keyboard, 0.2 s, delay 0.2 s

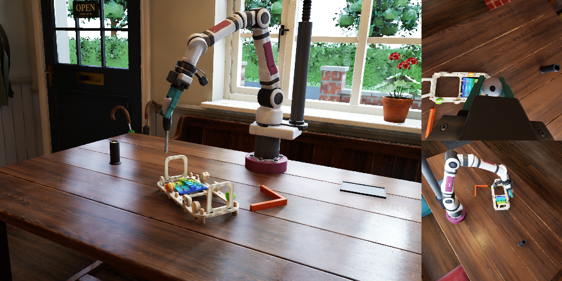R -142 212 1183, -40 90 -18, -46 -3 89, 35. Camera 471, 1 24 97, 100 -3 0

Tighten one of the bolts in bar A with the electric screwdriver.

> d20 f32 s4 q2 x10
